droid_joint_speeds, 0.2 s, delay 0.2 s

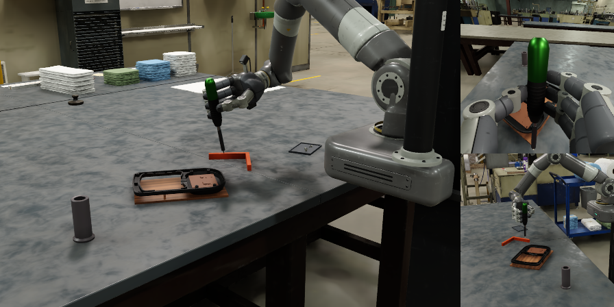R joints 3 50 -23 93 29 131 -106, 610 69 213, -3 97 -24, 100 3 0, 24, tips 0 -26 175, 30 21 178, 0 21 178, -30 22 178. Torso joints 704. Base. Camera -533 1065 542, 70 -64 -30, -68 -73 -1

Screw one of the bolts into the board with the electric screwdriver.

[-0.24, -0.03, -0.05, 0.57, 0.75, -0.09, -0.20, 0.94, 0.000, 0.000, 0.000, 0.000, 0.000, 0.000, 0.000, 0.000, 0.000, 0.000, 0.000, 0.000, 0.008, 0.000, 0.000, 0.00]
